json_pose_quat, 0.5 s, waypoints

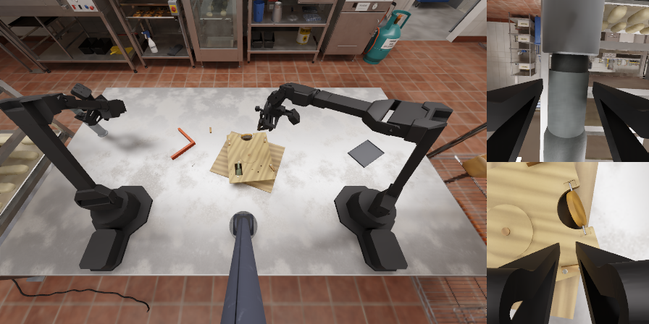R 386 -71 879, 5 34 -94, 99 -16 0, 14. L 453 727 899, -1 98 -17, -100 -1 0, 44. Head 0 60. Camera -93 0 1412, 50 0 -87, 0 -100 0
{"right": {"position": [0.386, -0.071, 0.879], "rotation": [0.115, -0.749, -0.639, -0.132], "gripper": 0.014}, "left": {"position": [0.453, 0.727, 0.899], "rotation": [0.452, -0.544, 0.539, 0.457], "gripper": 0.044}, "head": [0.001, 1.046]}

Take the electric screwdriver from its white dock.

{"right": {"rotation": [0.115, -0.749, -0.639, -0.130]}, "left": {"position": [0.453, 0.729, 0.899], "rotation": [0.451, -0.548, 0.538, 0.454], "gripper": 0.019}, "head": [-0.010, 1.048]}
